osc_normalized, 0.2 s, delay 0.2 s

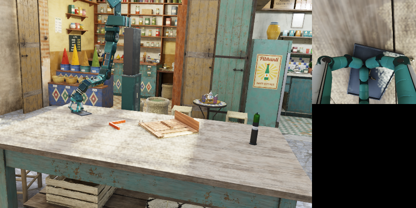R 199 421 5, 5 6 -100, -68 -73 -7, 8, tips 0 -13 136, 11 6 136, -10 6 136. Base. Camera -913 2293 605, 23 -95 -23, -97 -25 5

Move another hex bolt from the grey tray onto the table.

[-0.001, 0.005, -0.008, 0.000, 0.000, 0.000, 0.89, 0.000, 0.000, 0.000, 0.000, 0.000, 0.000, 0.000, 0.000, 0.000, 0.000, 0.000, 0.000]
